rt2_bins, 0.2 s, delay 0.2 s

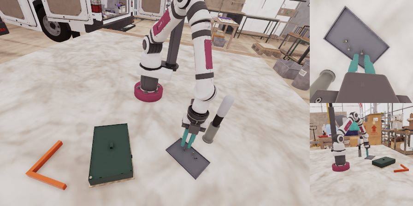R 323 244 791, 6 0 -100, 0 -100 0, 14. Camera 697 155 1258, -78 -12 -62, -23 97 10

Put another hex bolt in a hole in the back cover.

0 127 127 126 128 128 129 211
